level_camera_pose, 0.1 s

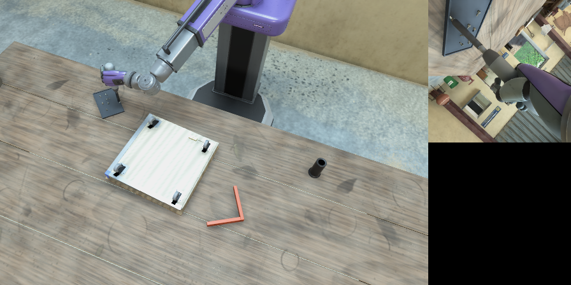R -379 945 937, -48 4 88, -86 18 -47, 0, tips 35 65 101, 19 32 74, 6 29 74, -8 26 69, -20 27 70. Base. Camera 1107, 5 85 53, 100 -5 0
R405736484452504588414518453000t500500500i500500500m500500500r500500500l500500500 B500500500

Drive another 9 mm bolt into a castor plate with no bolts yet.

R405736484452504588414518452000t499502500i501500499m500500501r500502482l503500480
